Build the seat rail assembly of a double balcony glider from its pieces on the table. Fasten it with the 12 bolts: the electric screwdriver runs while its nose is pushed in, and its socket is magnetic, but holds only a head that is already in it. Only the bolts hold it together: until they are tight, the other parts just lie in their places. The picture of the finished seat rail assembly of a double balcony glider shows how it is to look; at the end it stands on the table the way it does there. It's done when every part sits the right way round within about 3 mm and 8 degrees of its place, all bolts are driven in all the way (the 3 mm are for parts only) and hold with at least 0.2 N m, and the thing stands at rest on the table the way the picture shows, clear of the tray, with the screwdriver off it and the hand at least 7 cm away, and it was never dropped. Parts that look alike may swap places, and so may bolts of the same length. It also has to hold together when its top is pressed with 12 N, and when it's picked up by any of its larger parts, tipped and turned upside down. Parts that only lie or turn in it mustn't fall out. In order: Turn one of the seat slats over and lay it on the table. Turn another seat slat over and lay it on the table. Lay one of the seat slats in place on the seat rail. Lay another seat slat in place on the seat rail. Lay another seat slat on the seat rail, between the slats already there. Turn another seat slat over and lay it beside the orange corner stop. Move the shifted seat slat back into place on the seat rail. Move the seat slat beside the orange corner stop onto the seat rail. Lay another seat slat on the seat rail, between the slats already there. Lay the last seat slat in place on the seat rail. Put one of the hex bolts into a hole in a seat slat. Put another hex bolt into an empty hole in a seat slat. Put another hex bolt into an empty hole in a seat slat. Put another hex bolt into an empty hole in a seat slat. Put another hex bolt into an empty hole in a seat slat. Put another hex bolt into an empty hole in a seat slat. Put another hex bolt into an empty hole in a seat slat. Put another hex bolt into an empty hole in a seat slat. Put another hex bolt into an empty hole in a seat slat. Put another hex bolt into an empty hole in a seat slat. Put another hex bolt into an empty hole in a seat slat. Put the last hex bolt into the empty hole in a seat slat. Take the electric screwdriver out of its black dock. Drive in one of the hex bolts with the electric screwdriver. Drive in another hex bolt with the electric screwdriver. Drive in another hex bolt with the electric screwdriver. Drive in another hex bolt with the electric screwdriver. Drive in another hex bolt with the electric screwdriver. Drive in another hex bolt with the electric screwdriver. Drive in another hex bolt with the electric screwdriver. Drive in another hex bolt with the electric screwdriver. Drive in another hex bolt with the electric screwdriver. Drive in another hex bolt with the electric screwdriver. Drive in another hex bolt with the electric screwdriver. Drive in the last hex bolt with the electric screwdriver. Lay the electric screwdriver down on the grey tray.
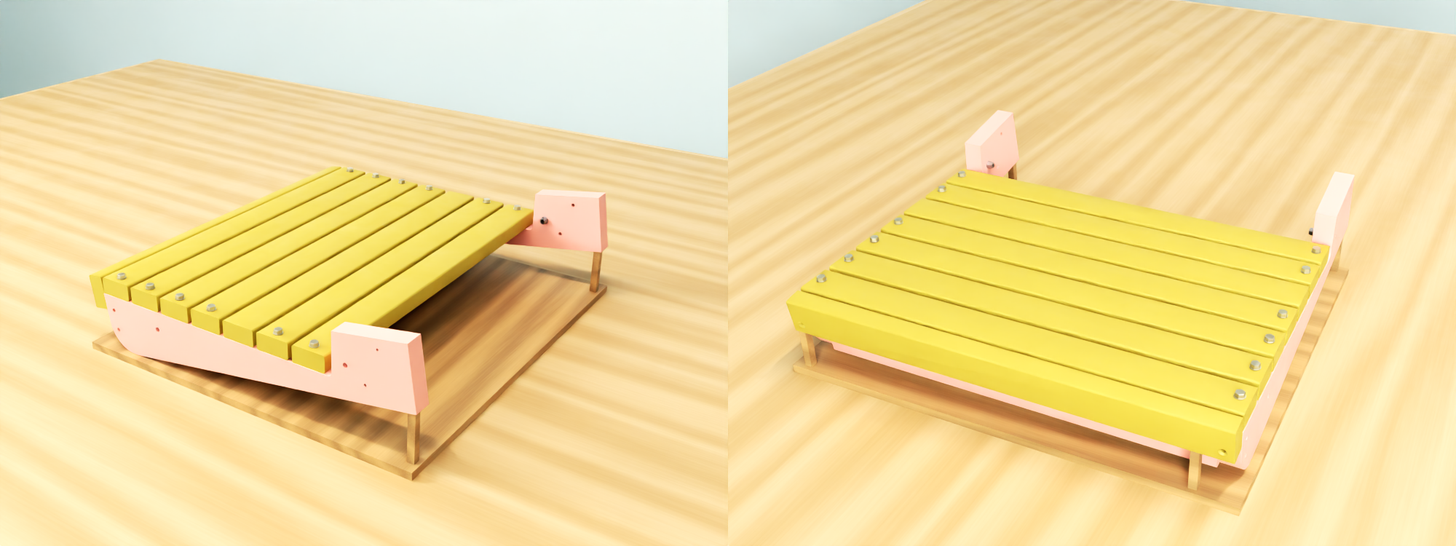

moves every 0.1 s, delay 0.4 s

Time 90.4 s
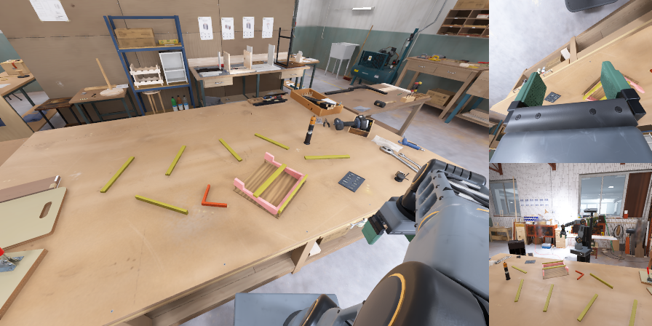C540 R595611306500600499400500502094e535543249

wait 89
B500500502
R499500501 B500500506
R497500502500499500500 B500500512
R495500504500498500500 B500500519
R494500504500497500500 B500500524
R494500504500497500500 B500500529
R495500504500497500500 B500500534
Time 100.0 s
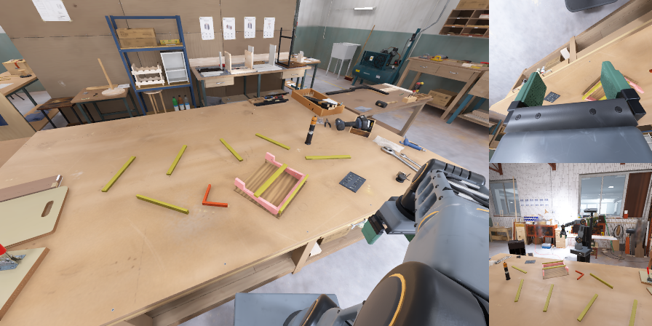C540 R594611306500600499400500501094e535543249

R495500504 B500500540
R495500504500498500500 B500500544
R495500504500497500500 B500500549
R495500503 B500500553
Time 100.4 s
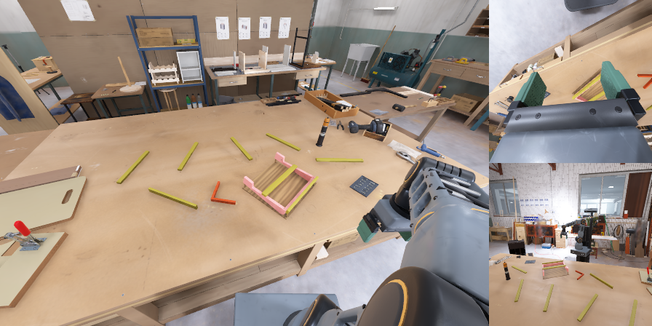C540 R592611308500600499400500497094e535543248

R495500503500498500500 B500500558
R495500503500498500500 B500500562
R495500503500498500500 B500500566
R496500503500498500500 B500500569
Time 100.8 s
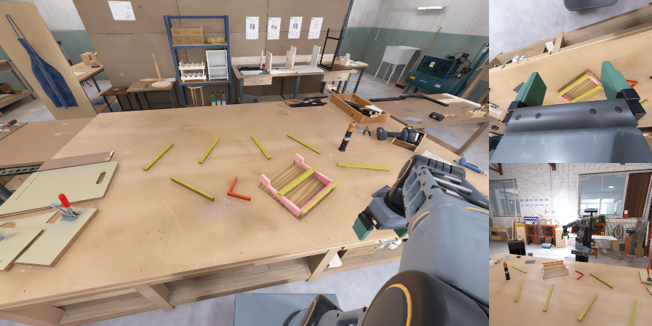C540 R590611310500600499400500494094e535543247

R496499502 B500500573
R497499502500498500500 B500500576
R497500502 B500500578
R497500502 B500500580
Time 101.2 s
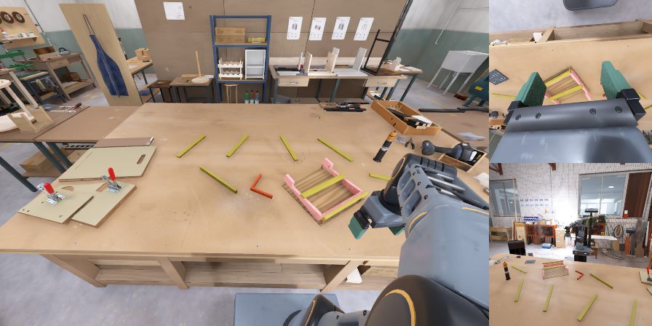C540 R588611311500600499400500491094e535543247

R497500502500499501500 B500500583
R497500502 B500500584
R498500501501499500500 B500500585
R499500501 B500500586
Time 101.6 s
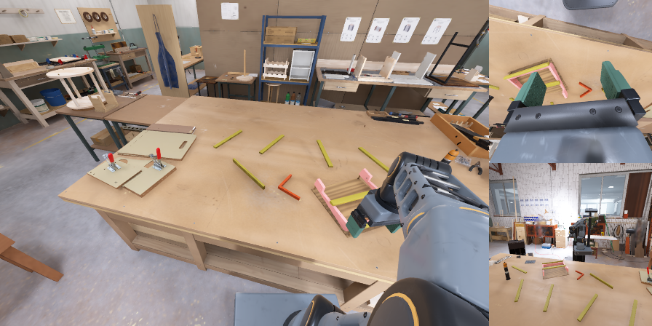C540 R586611312500600499401500489094e536543246

R499500501500499500500 B500500587
R499500501 B500500587
B500500587
B500500585
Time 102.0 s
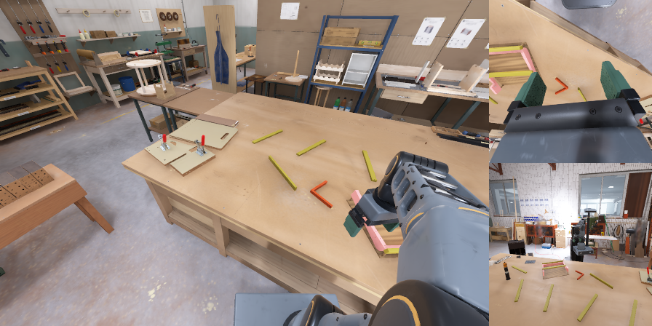C540 R585611313500600500401500487094e536543246

R501500499 B500500584
B500500583
R501500499500501500500 B500500581
R502500499 B500500579
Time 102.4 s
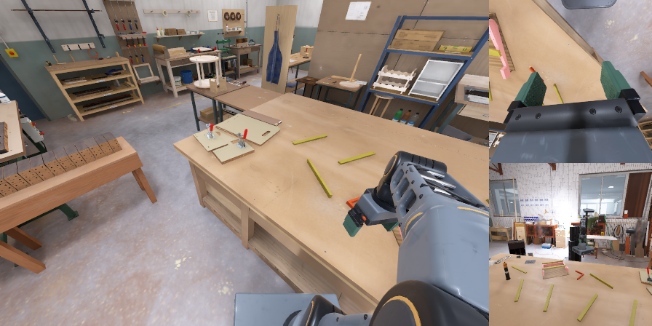C540 R585611313500600499401499487094e536543246

R503500499500501500500 B500500577
R503500499 B500500574
R503500498500501500500 B500500570
R503500498500502500500 B500500566
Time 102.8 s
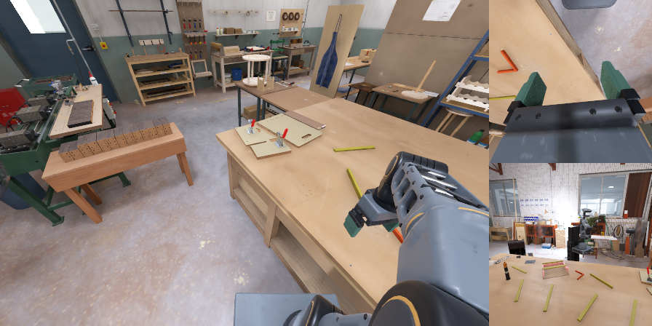C540 R586611312500600499401499488094e536543246

R504500498 B500500562
R504500498500502500500 B500500558
R504500497 B500500554
R504500497500502500500 B500500550
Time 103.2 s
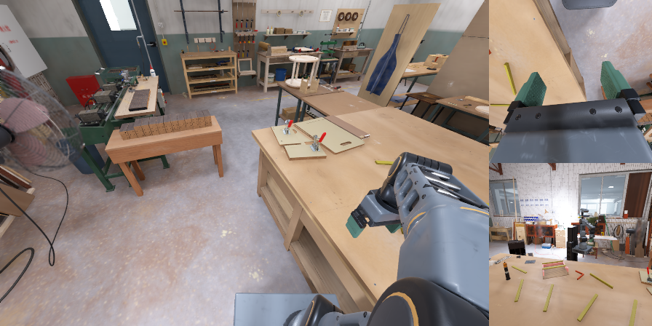C540 R587611312499600499401499489094e535543247

R505500497500502500500 B500500545
R505500497500502500500 B500500539
R505500497500502500500 B500500534
R505500496500502500500 B500500529
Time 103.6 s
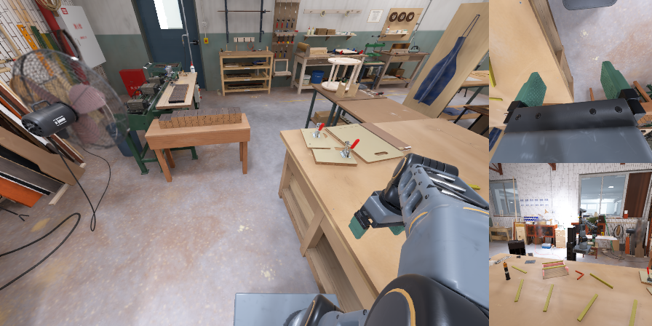C540 R589611310499600499400499492094e535543247

R506500496500503500500 B500500524
R506500496500503500500 B500500518
R506500496500502500500 B500500512
R506500496500502500500 B500500507
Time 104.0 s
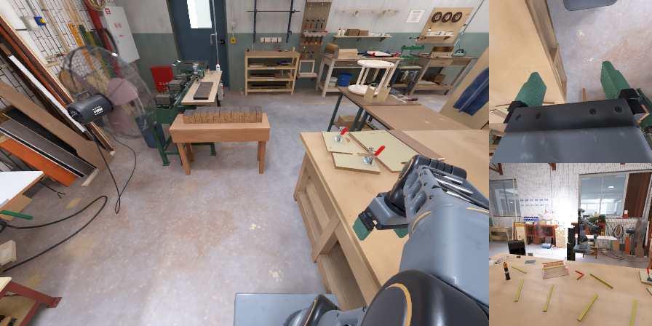C540 R591611309499600499400499495094e535543248

R505500496500503500500 B502500502
R505500497 B508500500
R503500498500502499500 B516500499
R502500500 B526500499
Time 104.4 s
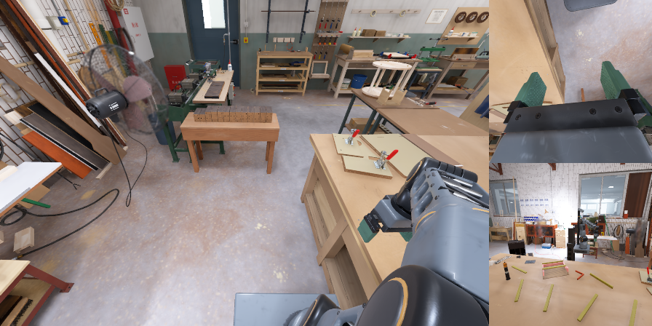C540 R594611307499600500400499499094e535543249

B535500499
B543500499
B550500500
B557500500
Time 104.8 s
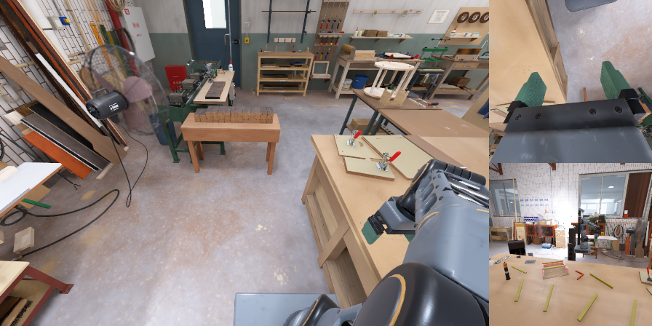C540 R595611306500600500400500502094e534543249

B562500500
B566500499
B568500499
B568500499
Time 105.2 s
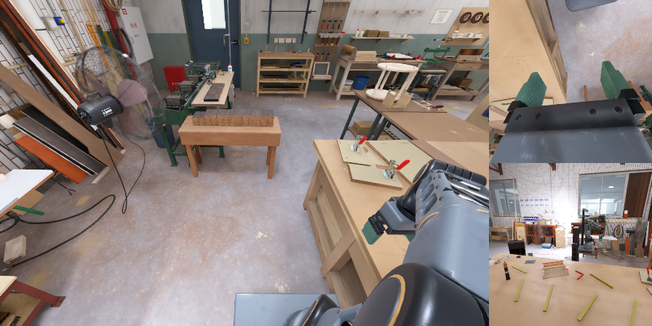C540 R595611306500600500400500502094e534543246

B569500500
B567500500
B565500500
B560500499
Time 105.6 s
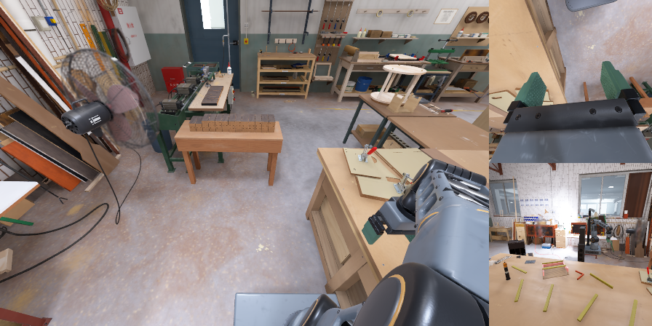C540 R595611306500600500400500502094e534543249

B556500500
B549500500
R500500499 B541500500
B533500499
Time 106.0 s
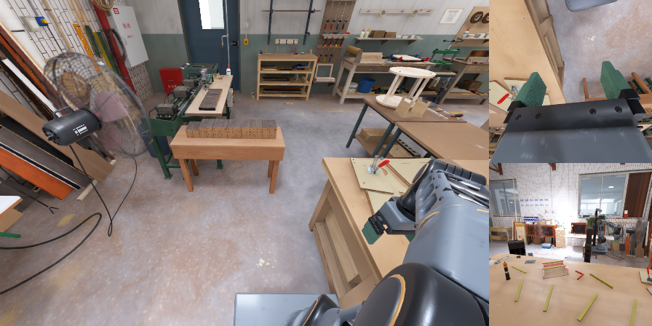C540 R595611306500600500400500502094e534543249

B525500500
B516500500
hold
B500500497
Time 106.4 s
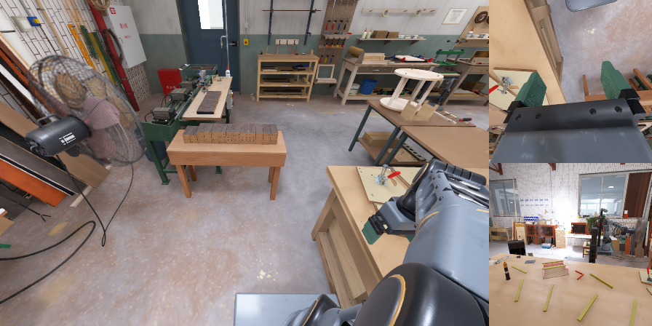C540 R595611306500600500400500502094e534543249

R502500497 B499500491
R504500497500502500500 B500500483
R506500496500503500500 B500500476
R507500495500503500500 B500500470
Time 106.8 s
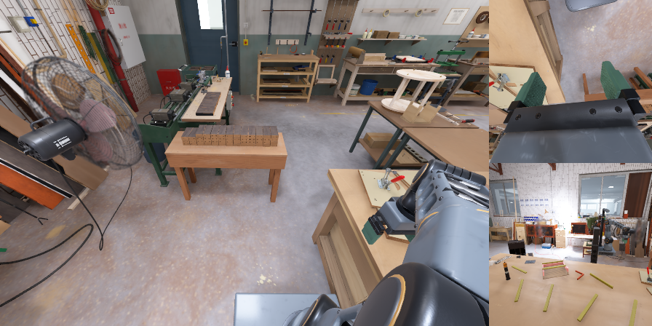C540 R595611306500600500400500502094e534543249

R506500495500503500500 B500500464
R506500495500503500500 B500500458
R506500495500503500500 B500500452
R506500495 B500500447
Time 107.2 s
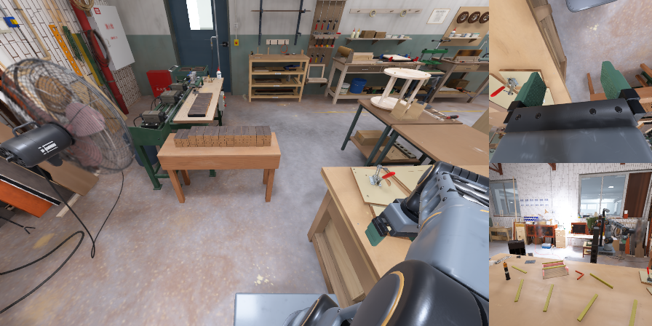C540 R597611304500600500400500505094e534543250

R505500496499502500500 B500500442
R504500496500503500500 B500500438
R504500496500503500500 B500500434
R504499495500502500500 B500500429
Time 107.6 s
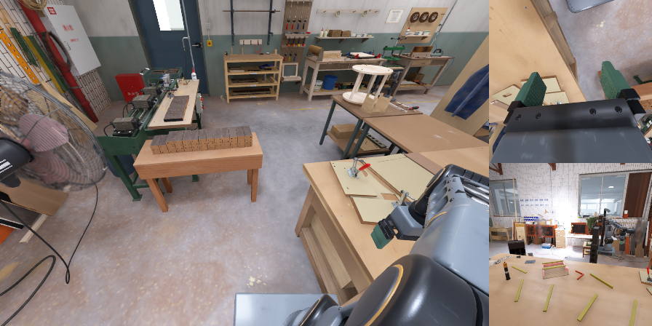C540 R600611302500600500400500509094e534542250

R505499496500502500500 B500500425
R504500496 B500500422
R503501497500501500500 B500500420
R502500497500501500500 B500500417
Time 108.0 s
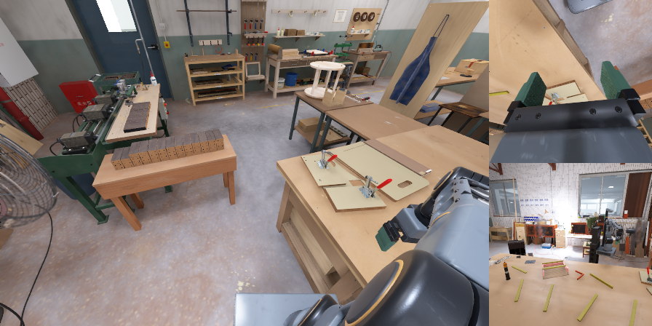C540 R601611300500600499401500513094e534542251

R502500498500502500500 B500500415
R502500498 B500500415
B500500414
R501500499 B500500414
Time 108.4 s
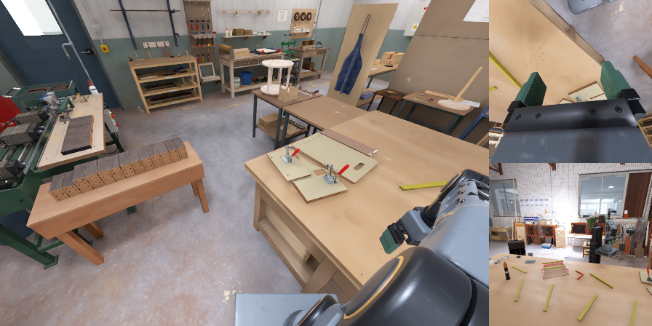C540 R603611298499600500401499515094e534542251

B500500415
R500500500 B500500417
R499500501 B500500418
R499500502 B500500420
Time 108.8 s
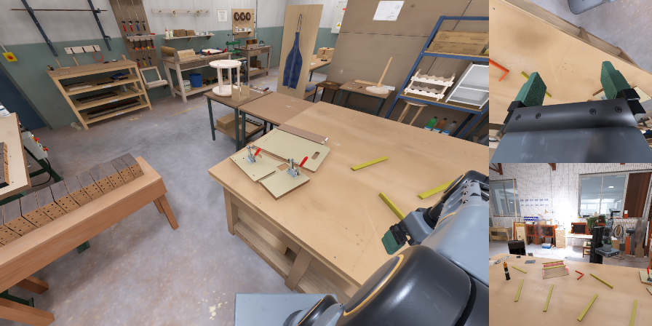C540 R604611298499600500401499516094e534542252

R498500502500499500500 B500500423
R498500502 B500500427
R497500503500498500500 B500500431
R497500503 B500500434
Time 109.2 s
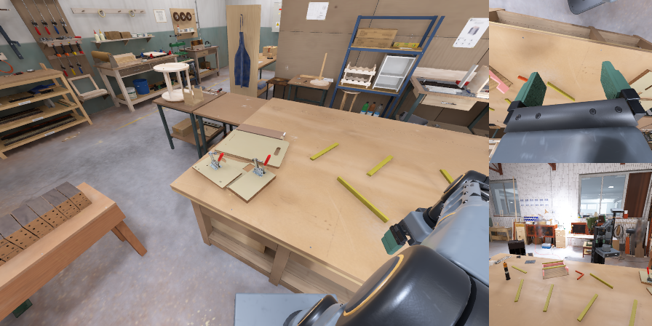C540 R603611298499600500401499516094e535542252

R497500503500498500500 B500500439
R496499504500498500500 B500500444
R496499504500498500500 B500500450
R495500505500498500500 B500500455
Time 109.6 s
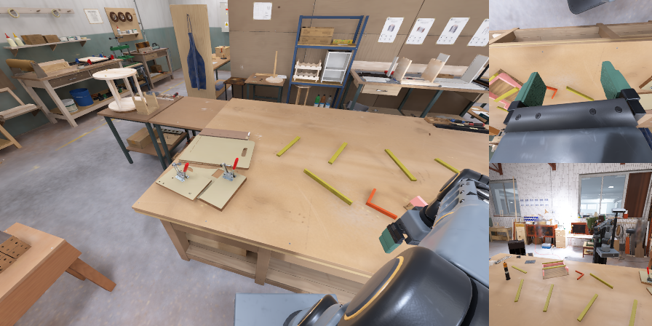C540 R602611299499600500401499514094e535542251

R495500505500497500500 B500500460
R495500505500497500500 B500500467
R495500505500497500500 B500500474
R494500505500497500500 B500500480
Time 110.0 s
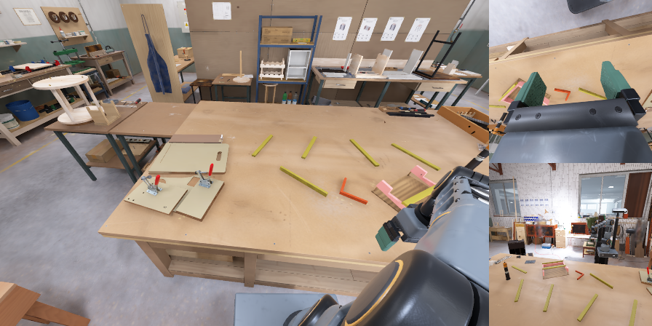C540 R600611301499600499401499511094e535542251

R494500505500497500500 B500500487
R494500505500497500500 B500500493
R494500506
R494500505500498500500
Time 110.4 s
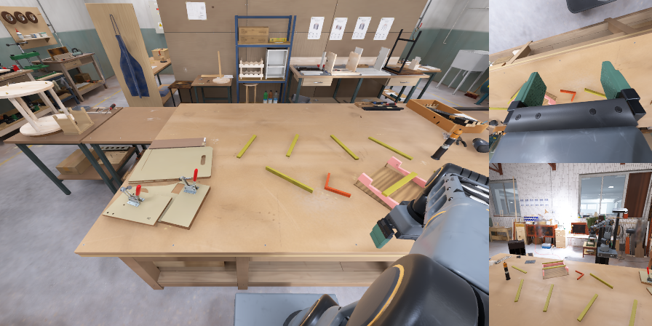C540 R598611303500600499400500506094e535542250

R496500503
R498500501500499500500
hold
hold
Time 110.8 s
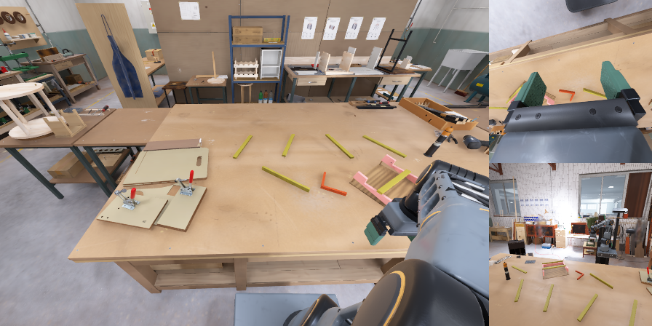C540 R595611305500600499400500503094e535543249

hold
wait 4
B502500500
B511500501
R499500501 B526500503
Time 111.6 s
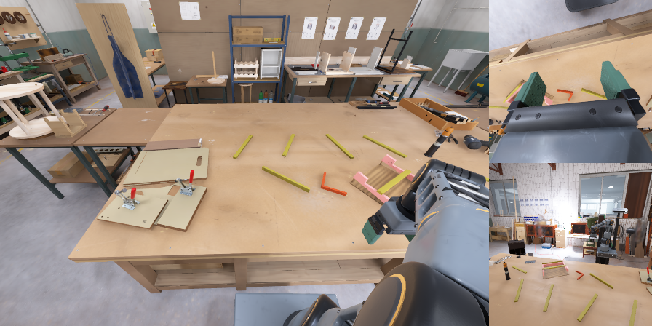C540 R595611306500600499400500502094e535543249

R499501504 B540500505
R499501504500499500500 B550500507
R499500502 B554500507
B553500507
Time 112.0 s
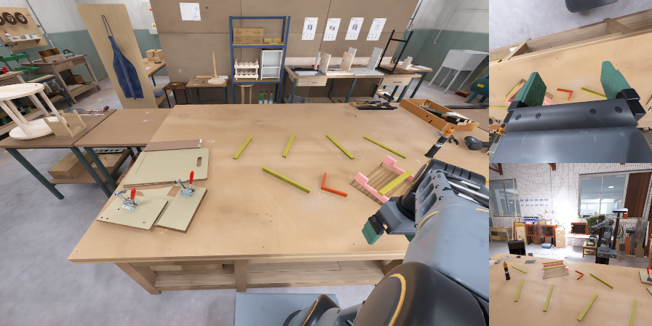C540 R595611306500600500400500502094e535543248

B546500507
B535500506
B520500503
R501499497
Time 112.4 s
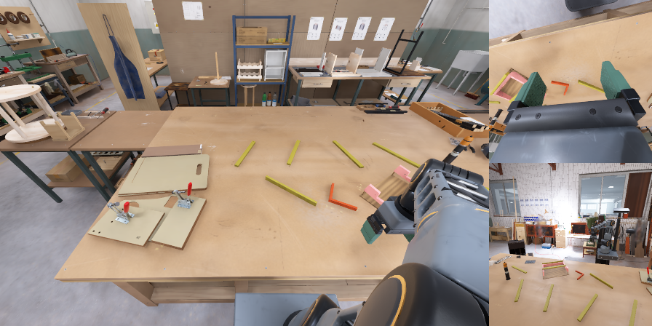C540 R594611306500600500400500501094e535543246

R502499496500501500500
R502500498
hold
hold
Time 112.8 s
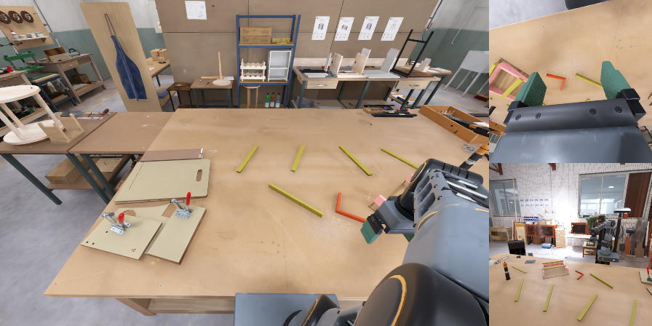C540 R594611306500600499400500501094e535543248

hold
hold
hold
hold
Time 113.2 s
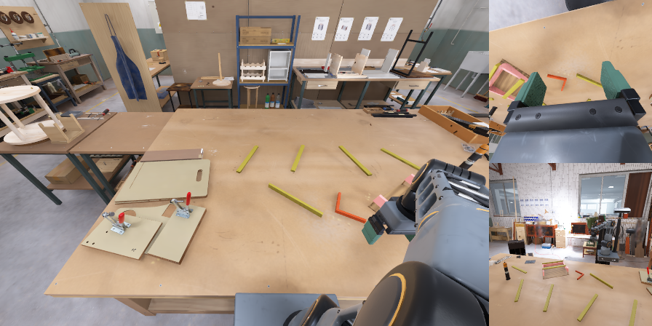C540 R595611306500600499400500502094e535543249

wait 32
R500501500
R500505500e500505500
R500511500e500512500
R500517500e500518500
R500523500e500524500
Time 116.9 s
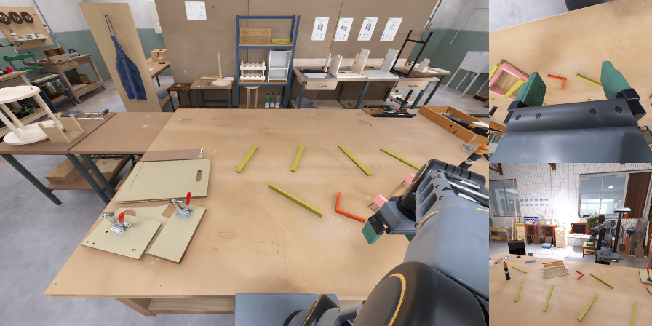C540 R595611306500600499400500502094e535543249

R500528500e500529500
R500531500e500533500
R500532500e499538499
R500532500e499542499
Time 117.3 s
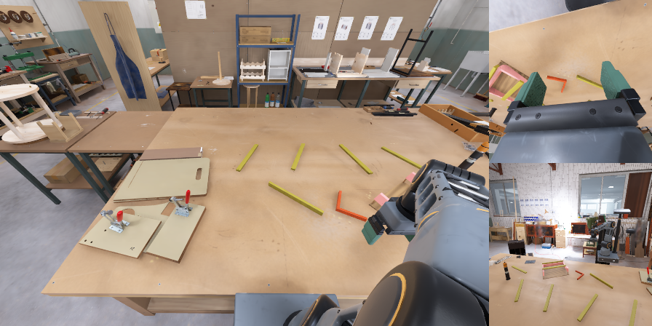C540 R595611306500600499400500502094e535543249

R500531500e498546498
R501529501e498548498
R501524501e497547498
R501519501e497544497
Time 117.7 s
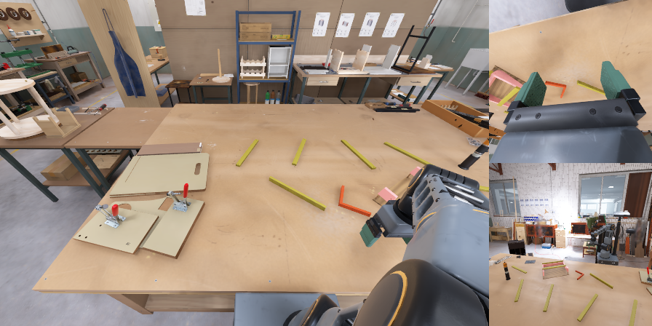C540 R595614306500600499400500502094e535542249

R500512500e496537497
Re497528497
Re498518498
hold
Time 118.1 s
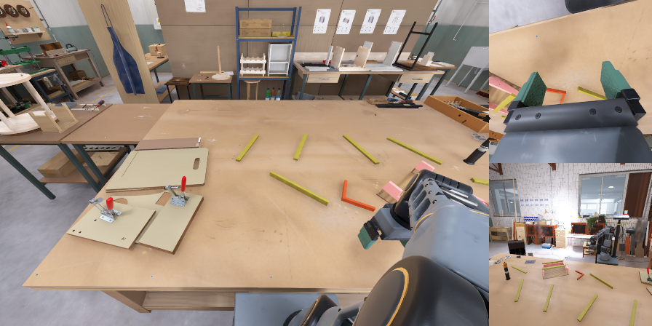C540 R595617306500600500400500502094e535544250

hold
hold
hold
R500501500
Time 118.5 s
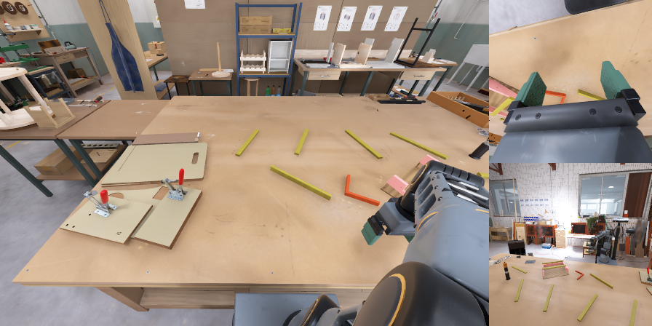C540 R595610306500600499400500502094e534543249

hold
hold
hold
hold
hold
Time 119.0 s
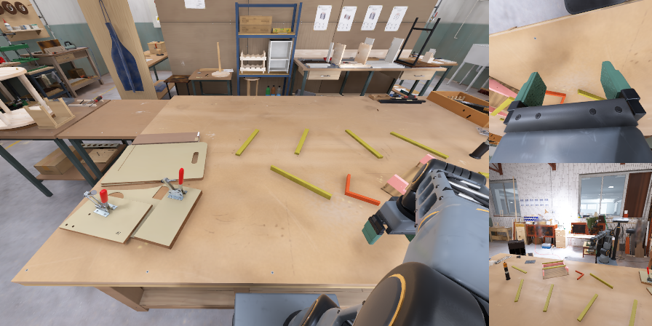C540 R595611306500600499400500502094e535543249

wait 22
R500500502
R499499506500498499500
R499498512500495497466
R499499523499490494500
R499500533499485491500
R497502541499480488500
R496503546499476487500
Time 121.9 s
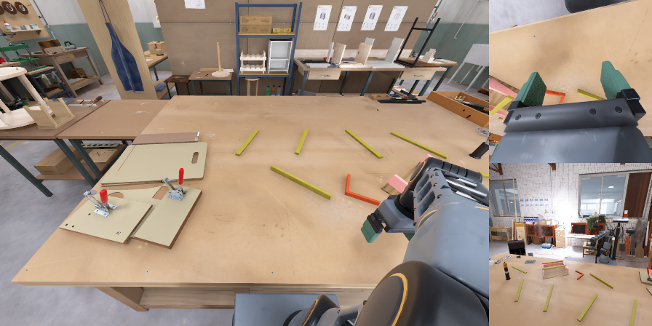C540 R595610308502600499400502498094e536542249

R497504550498475486500
R497506551498474485500
R496507552498473486500
R496508552498474486500
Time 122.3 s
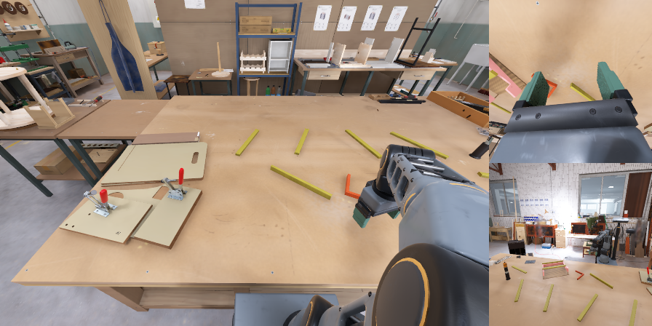C540 R594611323516599499404515475078e541542252

R496509552498474486500
R496509552498473485500
R495508552498473485500
R493508554498473485500
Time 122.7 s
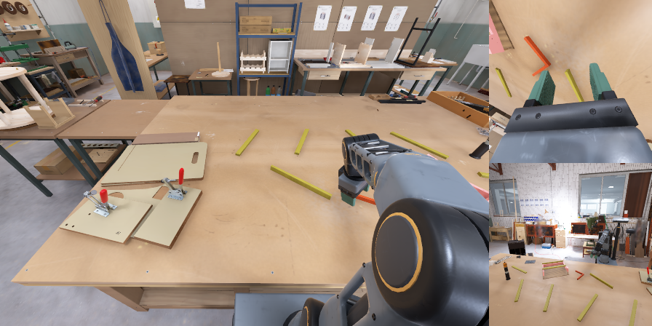C540 R592614348538592507430533436060e548542267

R493509555498473485500
R494510556497473485500
R494510556497473485500
R494510555498473484500
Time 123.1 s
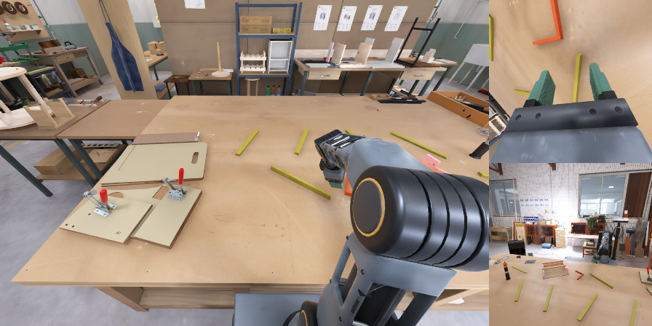C540 R590618371552583521469541414060e549545282

R495509554498473484500
R494509553497474484500
R494510552498474484500
R494511552498474484500
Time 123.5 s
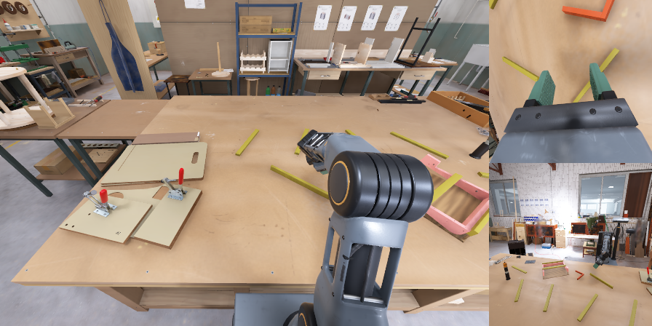C540 R587622395557572539515538409060e550552298

R495512552498474484500
R495513552499474484500
R495512551499475484500
R495511549499478485500
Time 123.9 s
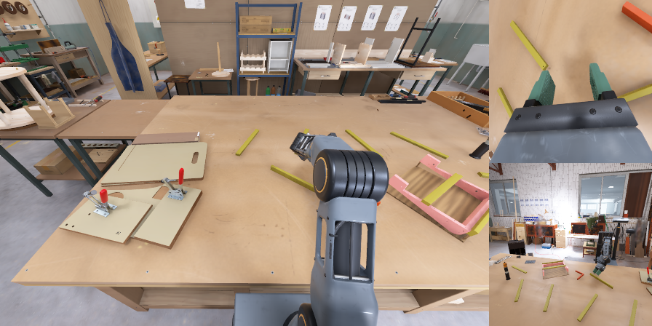C540 R584627418554561558556526421060e550561311

R495510544500482488500
R496509537500487491500
R498506526500493495500
R499504516501497498500
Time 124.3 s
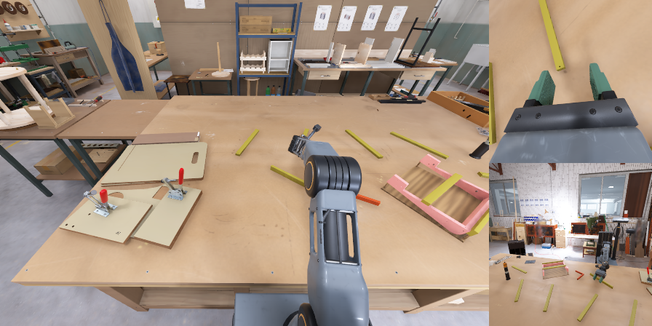C540 R581632437544553573582510443060e551572321

R500500507501499499500
hold
R501500500
hold
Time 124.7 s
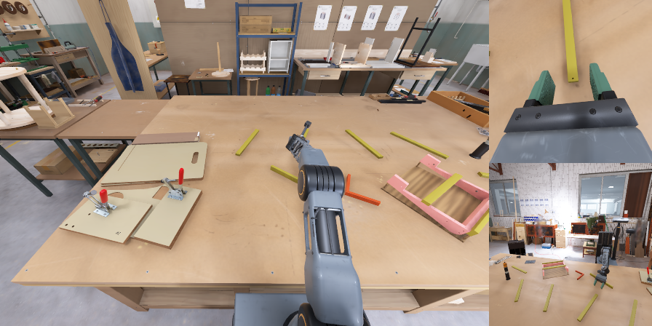C540 R579636452537549579590500457060e553588331

hold
hold
hold
hold
